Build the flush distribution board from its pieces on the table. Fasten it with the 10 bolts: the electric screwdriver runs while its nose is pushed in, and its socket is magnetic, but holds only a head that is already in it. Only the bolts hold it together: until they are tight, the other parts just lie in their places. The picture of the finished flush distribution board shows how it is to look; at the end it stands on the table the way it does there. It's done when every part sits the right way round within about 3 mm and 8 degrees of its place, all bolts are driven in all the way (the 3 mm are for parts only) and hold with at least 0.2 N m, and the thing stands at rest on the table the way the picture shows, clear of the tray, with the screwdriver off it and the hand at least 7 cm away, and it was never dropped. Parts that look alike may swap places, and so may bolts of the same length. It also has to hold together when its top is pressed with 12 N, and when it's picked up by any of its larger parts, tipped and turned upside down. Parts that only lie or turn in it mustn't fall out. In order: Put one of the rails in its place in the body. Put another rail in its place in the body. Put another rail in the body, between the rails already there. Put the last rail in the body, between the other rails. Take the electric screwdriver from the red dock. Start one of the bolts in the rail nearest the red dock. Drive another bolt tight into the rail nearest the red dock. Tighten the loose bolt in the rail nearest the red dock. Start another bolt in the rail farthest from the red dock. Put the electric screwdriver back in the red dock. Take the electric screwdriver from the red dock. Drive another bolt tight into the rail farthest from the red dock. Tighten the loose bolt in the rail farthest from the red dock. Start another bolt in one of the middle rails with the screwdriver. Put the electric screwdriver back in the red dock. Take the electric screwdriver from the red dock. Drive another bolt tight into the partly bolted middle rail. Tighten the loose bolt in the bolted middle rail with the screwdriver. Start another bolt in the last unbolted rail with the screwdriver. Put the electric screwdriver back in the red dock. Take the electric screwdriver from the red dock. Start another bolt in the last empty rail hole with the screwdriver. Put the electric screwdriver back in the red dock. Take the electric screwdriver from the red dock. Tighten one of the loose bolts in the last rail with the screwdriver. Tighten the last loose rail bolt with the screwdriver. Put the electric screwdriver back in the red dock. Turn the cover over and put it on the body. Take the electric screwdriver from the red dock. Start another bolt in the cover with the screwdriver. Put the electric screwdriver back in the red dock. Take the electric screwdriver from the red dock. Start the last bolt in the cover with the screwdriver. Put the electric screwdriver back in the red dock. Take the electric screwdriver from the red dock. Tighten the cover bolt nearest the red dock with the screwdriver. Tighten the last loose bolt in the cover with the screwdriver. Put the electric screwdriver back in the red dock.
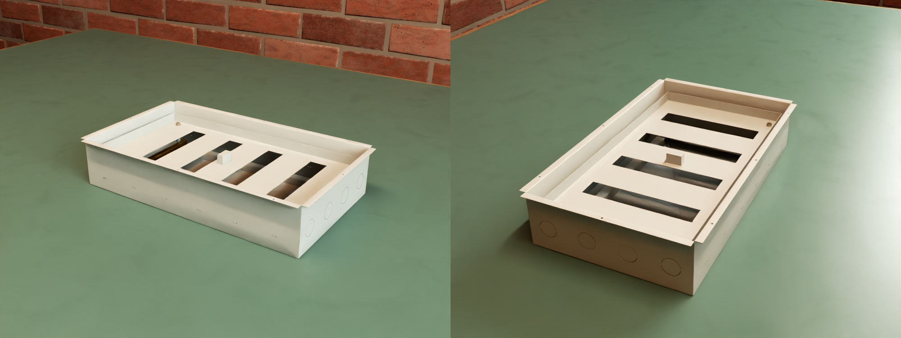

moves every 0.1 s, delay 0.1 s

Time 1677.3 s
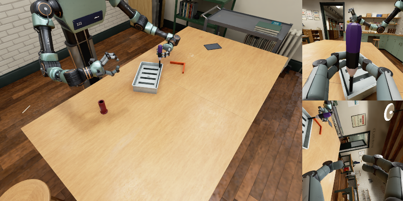C546 R457628443588495548503401485040t500471629i512528631m488528631e349653466 L516679547442504419419502558024t500521645i512479646m488479646e478646612

hold
hold
hold
hold
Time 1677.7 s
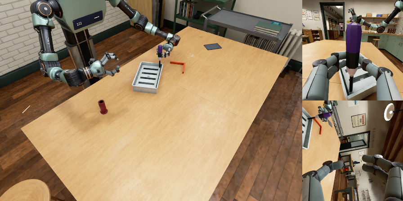C546 R457628443588495548503401485040t500471629i512528631m488528631e349653466 L516679547442504419419502558024t500521645i512479646m488479646e478646612

L499503501
hold
hold
L499501500
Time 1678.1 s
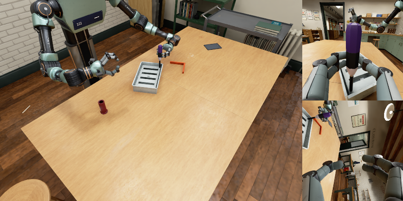C546 R457628443588495548502401485040t500471629i512528631m488528631e349653466 L516679547442504419418502558024t500521645i512479646m488479646e478646612

L498499500
L498498500
L498497501
hold
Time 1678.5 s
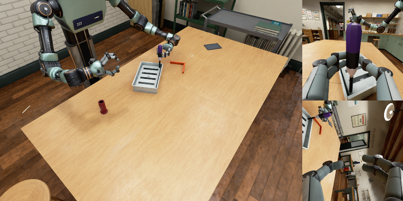C546 R457628443588495548503401485040t500471629i512528631m488528631e349653466 L516679547442504419418502558024t500521645i512479646m488479646e477646613

hold
hold
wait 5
L499499500500499500500
L499499500500497500500
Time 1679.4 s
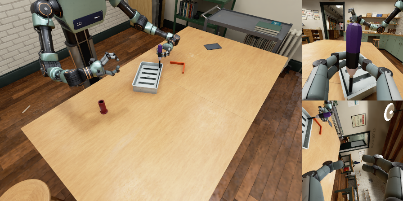C546 R457628443588495548503401485040t500471629i512528631m488528631e349653466 L516679547442505418418501558024t500521645i512479646m488479646e477646614

L498499501500496500500
L498498501500496500500
hold
L499498500500501500500
